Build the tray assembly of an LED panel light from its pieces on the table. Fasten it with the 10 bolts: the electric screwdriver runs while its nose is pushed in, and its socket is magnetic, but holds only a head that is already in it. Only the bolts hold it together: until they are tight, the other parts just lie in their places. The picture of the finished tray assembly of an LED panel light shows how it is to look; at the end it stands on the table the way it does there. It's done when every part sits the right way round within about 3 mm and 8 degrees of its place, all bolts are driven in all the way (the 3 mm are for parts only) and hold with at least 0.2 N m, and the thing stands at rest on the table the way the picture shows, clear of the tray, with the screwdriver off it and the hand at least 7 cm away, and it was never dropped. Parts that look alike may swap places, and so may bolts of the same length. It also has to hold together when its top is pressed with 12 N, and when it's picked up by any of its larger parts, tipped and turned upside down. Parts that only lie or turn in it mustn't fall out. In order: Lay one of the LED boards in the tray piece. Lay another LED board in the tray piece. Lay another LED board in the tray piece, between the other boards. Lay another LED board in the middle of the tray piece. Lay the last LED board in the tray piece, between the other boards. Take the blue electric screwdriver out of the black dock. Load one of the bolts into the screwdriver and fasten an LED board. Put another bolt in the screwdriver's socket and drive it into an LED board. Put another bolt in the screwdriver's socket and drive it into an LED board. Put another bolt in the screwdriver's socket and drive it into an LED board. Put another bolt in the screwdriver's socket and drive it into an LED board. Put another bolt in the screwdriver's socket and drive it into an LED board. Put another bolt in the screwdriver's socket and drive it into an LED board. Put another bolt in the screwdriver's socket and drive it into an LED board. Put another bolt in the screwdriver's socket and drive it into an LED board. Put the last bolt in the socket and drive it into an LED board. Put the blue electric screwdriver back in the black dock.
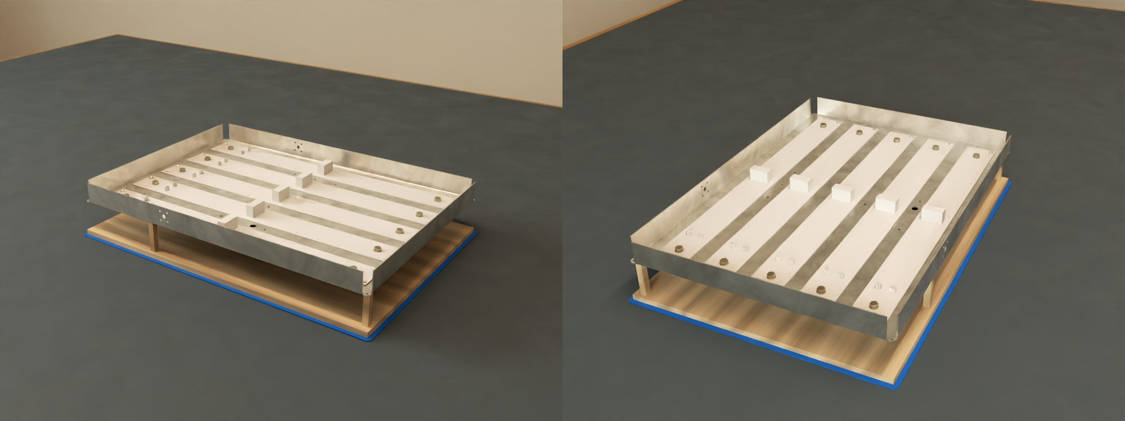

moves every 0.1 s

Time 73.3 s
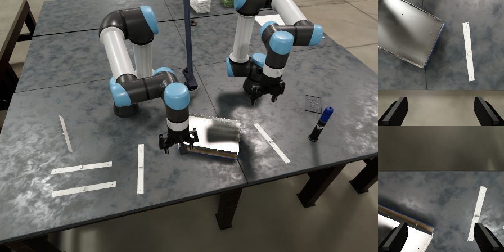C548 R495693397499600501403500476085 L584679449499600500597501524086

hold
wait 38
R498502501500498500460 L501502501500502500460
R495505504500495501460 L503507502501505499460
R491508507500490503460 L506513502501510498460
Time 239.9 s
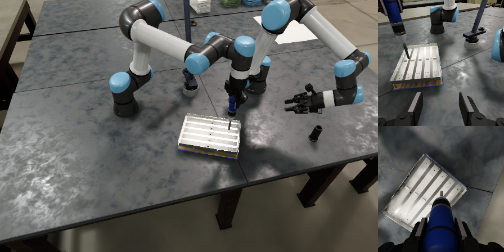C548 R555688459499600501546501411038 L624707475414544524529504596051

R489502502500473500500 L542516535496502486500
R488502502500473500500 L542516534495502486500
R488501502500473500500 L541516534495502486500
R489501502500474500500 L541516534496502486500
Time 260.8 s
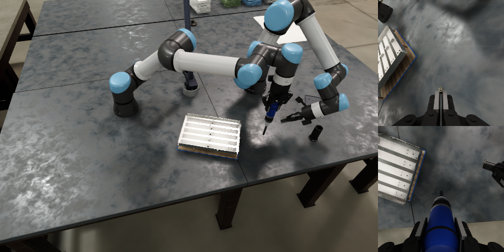C548 R599694456499600500599501515038 L630743481426564521564555554002

L469505469523483508500
L470505470523484507500
L468505471524485507500
L469505471524487507500
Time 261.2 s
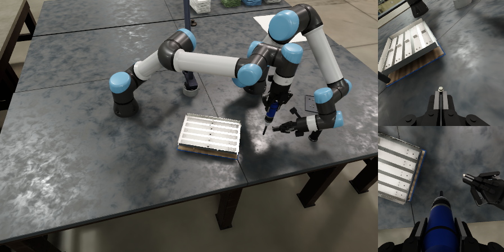C548 R599694456499600500599501515038 L619745470417551524547538580002

L470505471525488506500
L473505474523490506500
L478505478519492505500
L485505483514494504500
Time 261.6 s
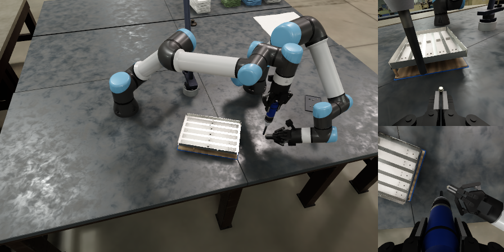C548 R599694456499600500599501515038 L606747458410535526531510594002

L488504488510495503500
L491502492507497502500
L494501494505498501500
L497501496
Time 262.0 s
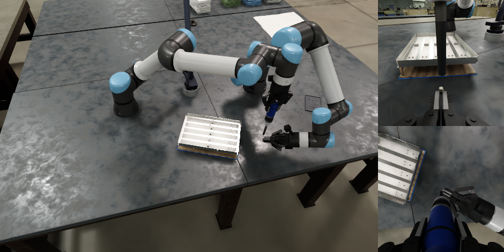C548 R599694456499600500599501515038 L603748454408531526527501596002

hold
hold
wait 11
R500499500500501500500
R500499501500505500500
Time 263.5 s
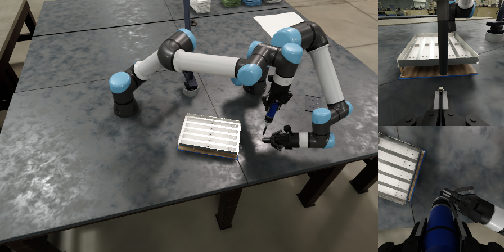C548 R599694456499600500599501515038 L603748454408530526527501596002

R499498501500510500500
R499498501500515500500
R499498500500520500500
R500499500500524500500
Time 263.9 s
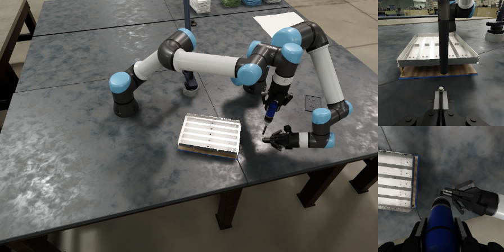C548 R599694456499600500599501488038 L603748454408530526527501596002

R500498500500525500500
R500499500500526500500
R500499500500526500500
R499499501500526500500
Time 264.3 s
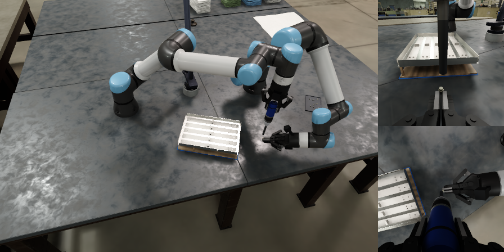C548 R599694456499600500589501455038 L603748454408530526527501596002

R499499501500527500500
R500499500500526500500
R500498500500526500500
R500498500500526500500
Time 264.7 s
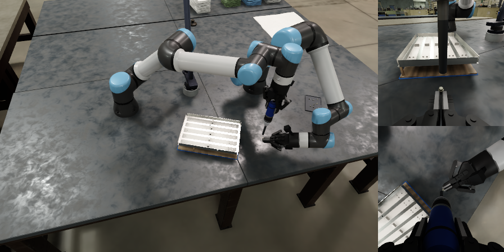C548 R599694456498600500564501423038 L603748454408530526527501596002

R500498500500524500500
R500499500500521500500
R500499500500517500500
R500499500500512500500
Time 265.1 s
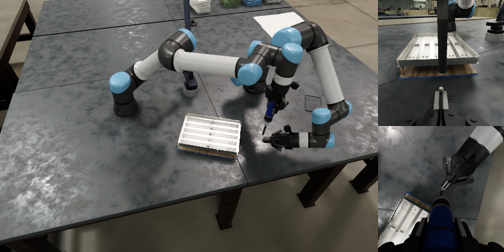C548 R599694456498600500535501407038 L603748454408530526527501596002

R500499501500509500500
R500499501500506500500
R500499500500504500500
R500499500500503500500
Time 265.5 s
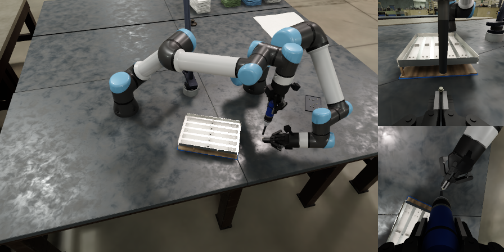C548 R599694456498600500526500403038 L603748454408530526527501596002

hold
hold
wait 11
R501501499
R502506497
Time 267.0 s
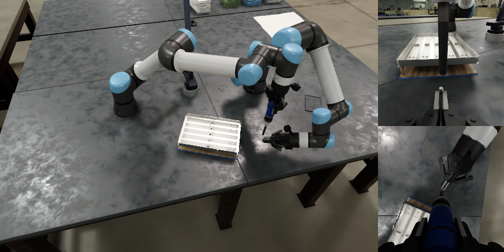C548 R599694456498600500524500403038 L603748454408530526527501596002

R503510497
R503510498
R502507499
R500504500 L500499500
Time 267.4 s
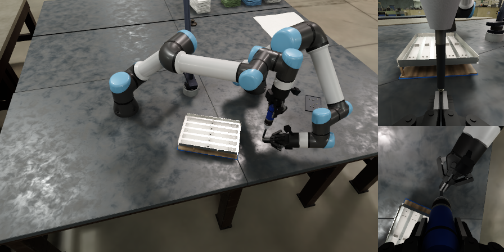C548 R600699455498600500524501403038 L603748454408530526527501596002

R500501500
R500500500
hold
hold
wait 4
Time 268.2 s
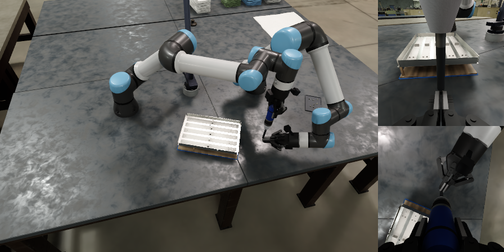C548 R600700455498600500524501403038 L603748454408531526527501596002

R500499500500498500500
R500499500500493500500
R500499500500485500500
R499499500500477500500
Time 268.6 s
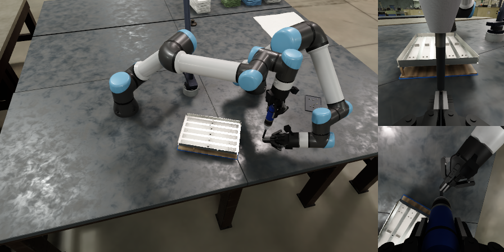C548 R600700455498600500540501408038 L603748454408531526527501596002

R499499500500472500500
R499500500500471500500
R500500500500470501500
R500500500500470501500
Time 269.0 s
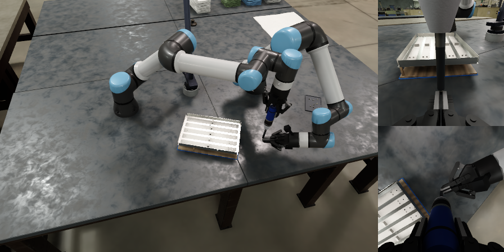C548 R600700455498600500576501435038 L603748454408531526527501596002

R499500500500470500500
R499499499500471500500
R500500499500478500500
R500501500500489500500
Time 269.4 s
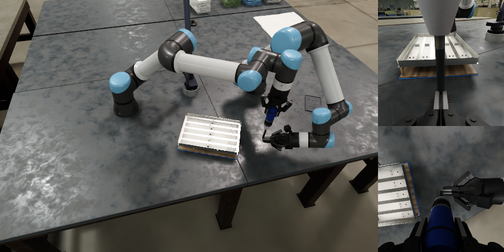C548 R600700455499600500594501467038 L603748454408531526527501596002

R500500500499500500500
R500500500500507500500
R500499500500507500500
R500499500500504500500
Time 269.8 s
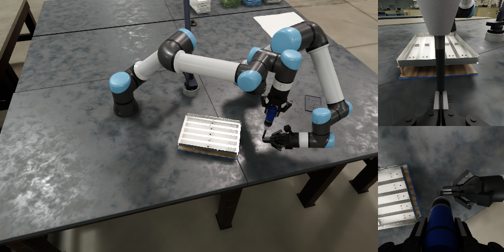C548 R600700455499600500592501460038 L603748454408530526527501596002

hold
hold
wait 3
L500500500501500500514
hold
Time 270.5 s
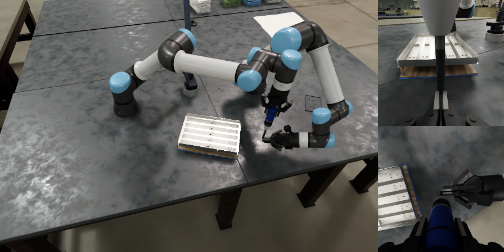C548 R600700455499600500592501460038 L603748454408530526527500596010

hold
R500497500 L500500500500500500489
R500495500
R500493500
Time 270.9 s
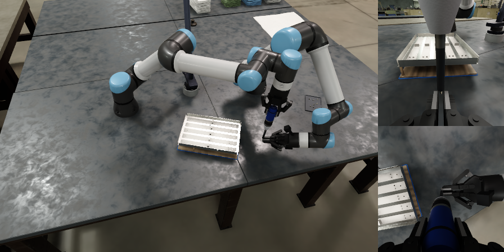C548 R600700455499600500592501460038 L603748454408530526527500596007

R500491500
R500489500
R500489500
R500491500
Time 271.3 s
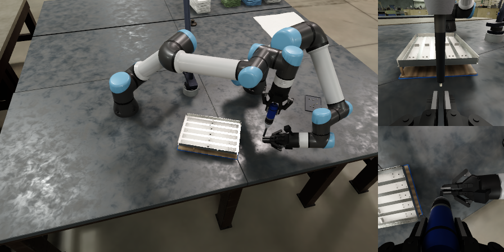C548 R600696455499600500592501460038 L603748454408530526527500596007

R500493500
R500495500
hold
hold
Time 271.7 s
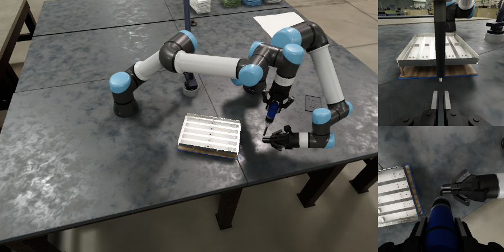C548 R600694455499600500592501460038 L603748454408530526527500596007

hold
hold
hold
hold
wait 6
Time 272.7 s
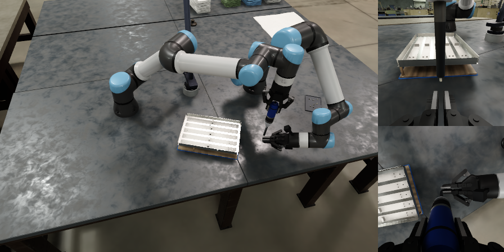C548 R600694455499600500592501460038 L603748454408530526527500596007

hold
hold
hold
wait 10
R499498501 L501500500500500500506
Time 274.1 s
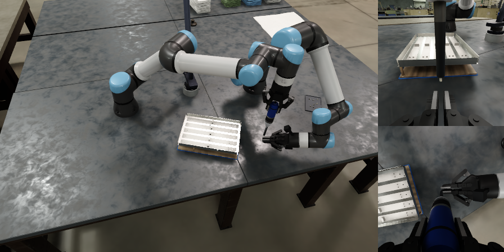C548 R600694455499600500592501460038 L603748454408530526527500596007

R497495503 L507500498
R495492506500499500500 L516500496
R490492511500498500500 L527499498502499498496
R483496517500498500500 L534499503504498496500
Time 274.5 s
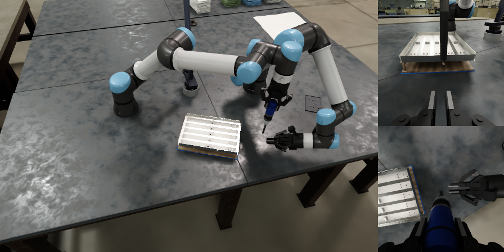C548 R597692458499600500592501461038 L610748453408531526526499596013

R475497524499497500500 L531499516509496491500
R469497529499496500500 L525500529513494486500
R465495533500496500500 L519500538516492483500
R463496534500496500500 L516500543517490481500
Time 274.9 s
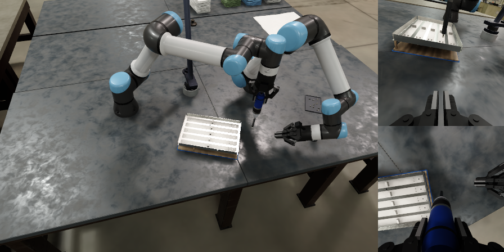C548 R585692470499600499594500466038 L621748464413542524516477596007

R466497533500496501500 L517499542517489480500
R471499529500496501500 L520499539517488480500
R477508522500497501500 L523499537516487481500
R483516515500498500500 L525498535515487481500
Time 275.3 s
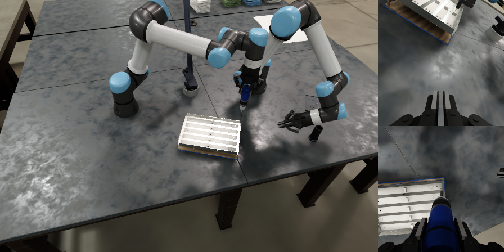C548 R573692481499600499596500471038 L629747479421558522492455589007

R491520508 L528498532515486481500
R497519504 L531498530514484481500
R500514501 L533498529513483481500
R500509500 L534499528513483481500
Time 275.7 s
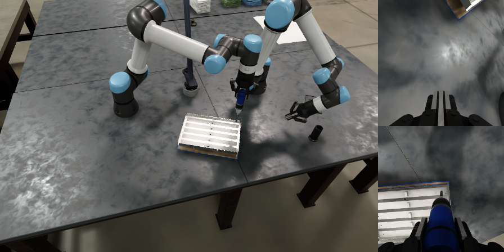C548 R569702485499600499596501472038 L644747495436575518454445570007

R500505500 L534499528512482482500
R499504500 L534499528510481482500
L534499528509480482500
R500499500 L535499529509479483500
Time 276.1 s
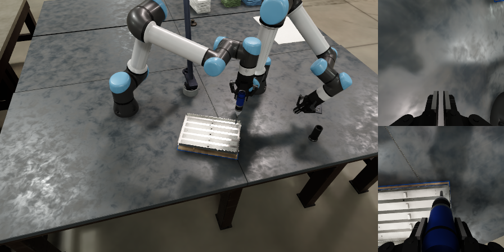C548 R569704484499600499596501472038 L657746505450585514428450547007

L535498529508479483500
L534497529507479483500
L534497530505478483500
L534498529504477484500
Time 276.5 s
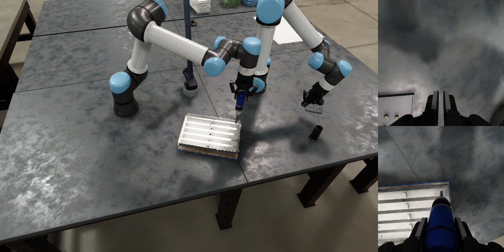C548 R569704485499600499596501472038 L674745519470595509406469511007

L535498529503476484500
L535498529502477484500
L532498526501479485500
L527500523501481487500
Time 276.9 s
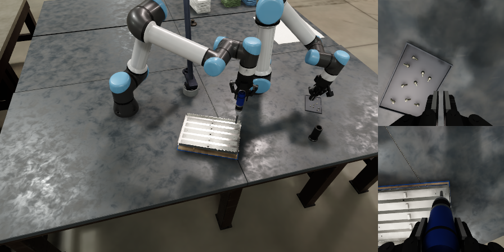C548 R569704485499600499596501472038 L688745530486599504403487480007

L521508518500485490500
L516515512500490493500
L509517506500494496500
L503514501
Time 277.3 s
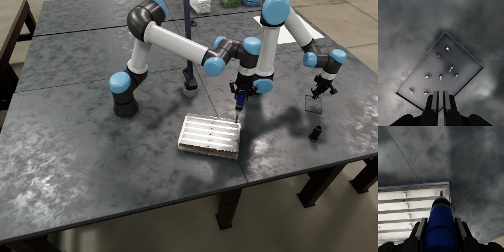C548 R569704485499600499596501472038 L696749537497600503408499461007

L500510499
L500507499
hold
L500501500
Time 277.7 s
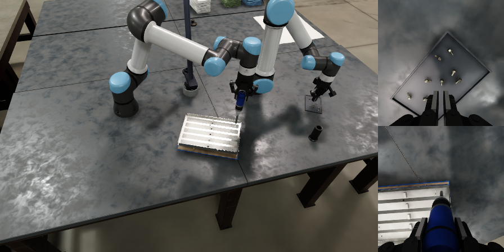C548 R569704485499600499596501472038 L697753537498600503408499460007

hold
hold
hold
hold
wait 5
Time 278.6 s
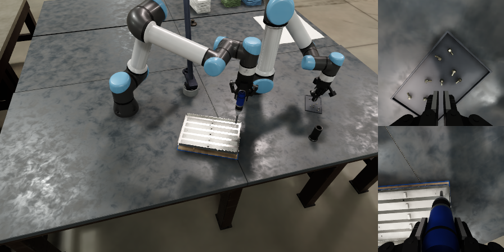C548 R569704485499600499596501472038 L697753537499600502408500460007

hold
hold
hold
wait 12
L500501500
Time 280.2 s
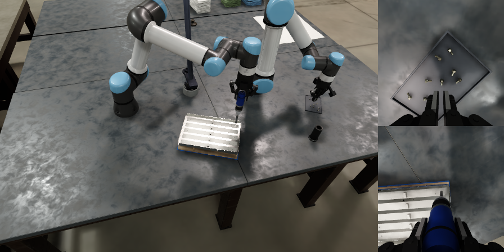C548 R569704485499600499596501472038 L697753537499600502408500460007

R500502498 L499506500500502500500
R499505496 L499512500500505500500
R499506497 L499513501500504500500
R499504499 L499511501500502500500
